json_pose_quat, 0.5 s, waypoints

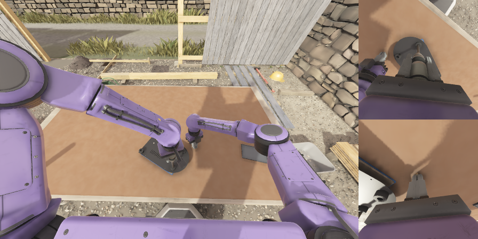R 499 -89 15, -18 -10 -98, 52 -86 -1, 2. L 353 41 180, -1 0 -100, -34 94 0, 34. Base. Camera 127 2 728, 64 1 -77, 2 -100 0
{"right": {"position": [0.499, -0.089, 0.015], "rotation": [0.025, 0.958, 0.268, -0.102], "gripper": 0.002}, "left": {"position": [0.353, 0.041, 0.180], "rotation": [0.004, 0.175, -0.985, 0.001], "gripper": 0.034}, "base": [0.000, 0.000, 0.000]}

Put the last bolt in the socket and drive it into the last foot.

{"right": {"gripper": 0.000}, "left": {"position": [0.353, 0.041, 0.179], "rotation": [0.003, 0.174, -0.985, 0.002], "gripper": 0.010}, "base": [0.000, 0.000, -0.001]}
